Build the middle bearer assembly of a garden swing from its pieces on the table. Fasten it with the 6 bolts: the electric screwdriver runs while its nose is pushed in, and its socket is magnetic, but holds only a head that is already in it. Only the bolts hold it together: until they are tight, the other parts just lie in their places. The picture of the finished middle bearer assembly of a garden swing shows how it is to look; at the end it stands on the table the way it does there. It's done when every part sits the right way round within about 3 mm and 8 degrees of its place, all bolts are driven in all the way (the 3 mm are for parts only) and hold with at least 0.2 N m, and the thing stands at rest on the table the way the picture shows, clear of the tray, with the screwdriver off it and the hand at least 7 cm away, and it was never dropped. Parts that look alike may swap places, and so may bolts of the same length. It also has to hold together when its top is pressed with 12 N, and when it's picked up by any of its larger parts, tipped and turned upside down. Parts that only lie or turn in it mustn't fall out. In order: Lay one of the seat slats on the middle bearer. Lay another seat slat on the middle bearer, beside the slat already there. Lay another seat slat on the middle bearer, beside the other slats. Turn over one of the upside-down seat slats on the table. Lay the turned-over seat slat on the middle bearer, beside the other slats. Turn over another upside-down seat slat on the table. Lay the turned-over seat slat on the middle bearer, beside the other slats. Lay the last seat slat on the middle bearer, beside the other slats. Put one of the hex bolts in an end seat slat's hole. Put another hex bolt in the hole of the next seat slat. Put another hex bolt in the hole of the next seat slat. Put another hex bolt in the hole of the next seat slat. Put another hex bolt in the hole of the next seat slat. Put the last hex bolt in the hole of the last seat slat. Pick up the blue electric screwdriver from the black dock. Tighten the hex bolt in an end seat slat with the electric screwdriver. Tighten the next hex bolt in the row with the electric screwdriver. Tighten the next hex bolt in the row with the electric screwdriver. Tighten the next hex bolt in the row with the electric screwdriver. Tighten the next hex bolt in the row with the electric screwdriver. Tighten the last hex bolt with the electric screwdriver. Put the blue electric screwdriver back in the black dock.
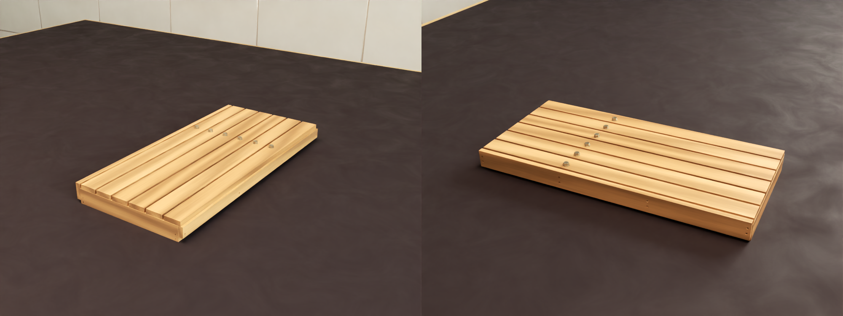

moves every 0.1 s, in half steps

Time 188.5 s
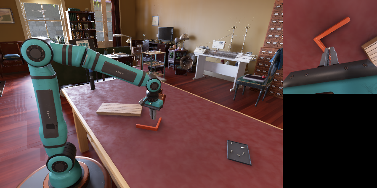C522 R514633473504600505419500558006

R388492563478500518500
R387490561480500517500
R384490561480502517500
R385490560480502517500
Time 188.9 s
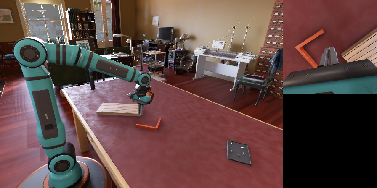C522 R494632483494599492419500558006

R385490560478500518500
R387492562478500518500
R385490563478500518500
R385490566480502517500
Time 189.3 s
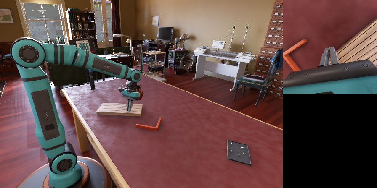C522 R475631494485596478419500558006

R383492564480502517500
R387492562480502517500
R395496556483502517500
R408502550485502516500
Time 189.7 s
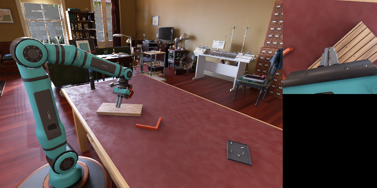C522 R456630504477591467419501559006

R427510539488502514500
R448518528
R467522516495500506500
R483520507498500504500
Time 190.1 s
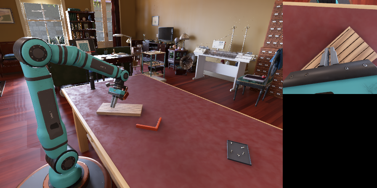C522 R447633509472588462419500559006

R492516503
R497508500
hold
R499500498
hold
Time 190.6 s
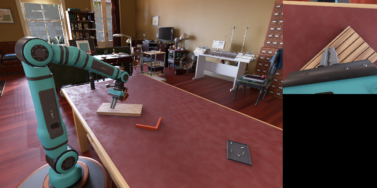C522 R447635509471588462419499559006

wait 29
R499500498
R499502498
R499506498
R497508500
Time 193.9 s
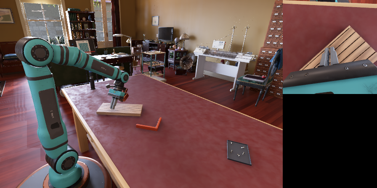C522 R447636509471588462420499559006

R497506500
R497504500
R499502498
hold
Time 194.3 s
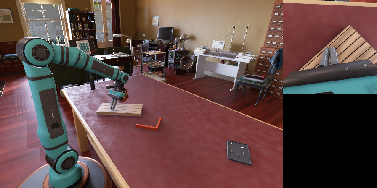C522 R447637509471588462420499559006

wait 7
R499500498
R500502500
R499502498
hold
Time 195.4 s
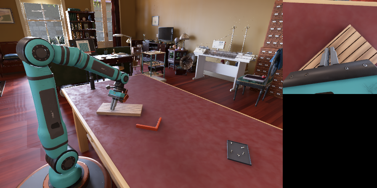C522 R447637509471588462420499559006

R496500498
R498500497
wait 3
R500498500
hold
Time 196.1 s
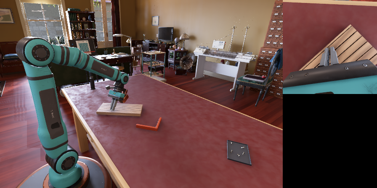C522 R447638509471588462420499559006

hold
R498498501
R497500500
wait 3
R500500497
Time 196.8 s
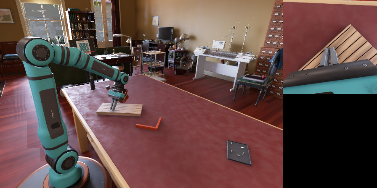C522 R447638509471588462419499559006

hold
hold
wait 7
R499500498500500500505
hold
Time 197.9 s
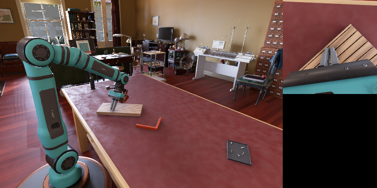C522 R447638509471588462420499559010

R499498498
hold
hold
hold
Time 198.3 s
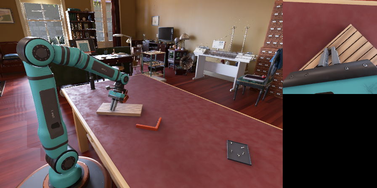C522 R447638509471588462420499559011

hold
hold
hold
hold
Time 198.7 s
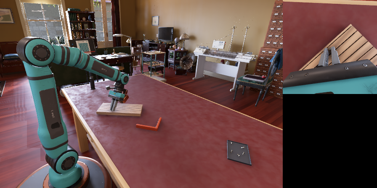C522 R447638509471588462420499559011

R499494498
R499490498500500500506
R502482499502500499500
R508478494503500498505
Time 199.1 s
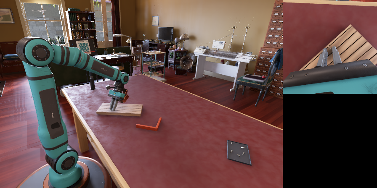C522 R447637509471588462420499559017

R522474486505498496500
R539476476508496494500
R564482466511494492500
R583488457516492488500
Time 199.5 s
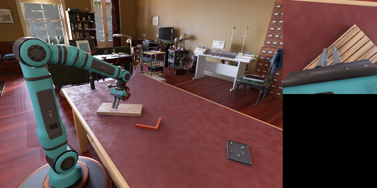C522 R453633506474590466418499558016

R602494450520492486500
R612498444521490485500
R618502439522490483500
R617504438522488483500
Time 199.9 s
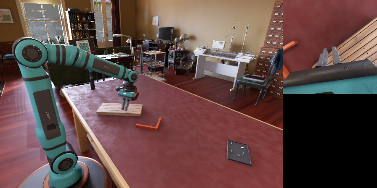C522 R472633497483596476416498553016

R615504439524490482500
R614502442523488484500
R615500444523490484500
R617498443523488484500
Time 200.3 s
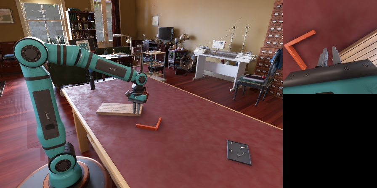C522 R492634487493599490412499548016

R619498442525490487500
R619498442527490486500
R619502442524490486500
R614504442524490486500
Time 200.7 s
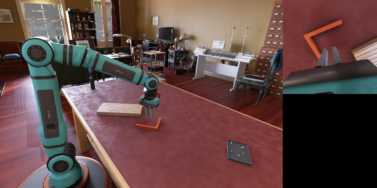C522 R513634477501600505409498542016

R614502442524490486500
R617502443525490487500
R620500444525488487500
R618500445525490487500
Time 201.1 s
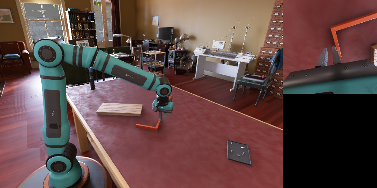C522 R534634467507598520407499537016

R615498442526490490500
R612498441526490490500
R613500441526490491500
R613500442526490489500
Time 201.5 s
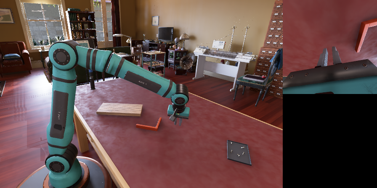C522 R554635457510593535405499530016

R611498441526490490500
R610496441527490492500
R610496441527490492500
R610496441527490493500
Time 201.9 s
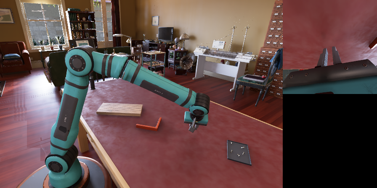C522 R574635447512586550403499524016

R611496441527490493500
R609496441529490493500
R610496441529490494500
R611496443527490494500
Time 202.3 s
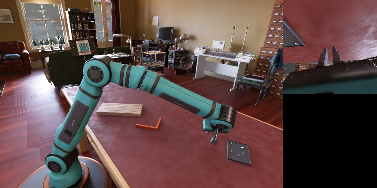C522 R593634437512576565402500518016

R606500446526492495500
R597504451524492496500
R579510459520494497500
R558514469516494498500
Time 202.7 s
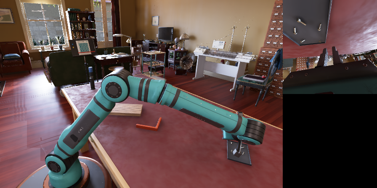C522 R611635428509565575401500513016

R536518481512498496500
R519518490
R508514497504500500500
R502510500
